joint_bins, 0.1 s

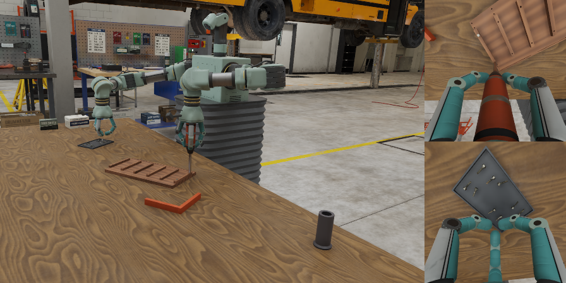R joints 75 33 -78 85 -140 113 -34, 559 -193 44, 0 0 -100, -67 -74 0, 14, tips 0 -15 133, 13 7 133, -13 7 132. L joints 110 71 -112 113 -116 101 -51, 414 396 131, 0 -2 -100, 50 -87 1, 26, tips 0 22 145, 18 -10 145, -18 -10 145. Torso joints 289. Base. Camera 1074 1505 502, -54 -80 -27, -83 55 4

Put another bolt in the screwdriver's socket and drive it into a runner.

128 128 128 128 128 128 128 24 128 128 128 128 128 128 128 128 128 127 131 129 124 134 125 121 21 128 128 128 128 128 128 128 128 128 128 128 128 128
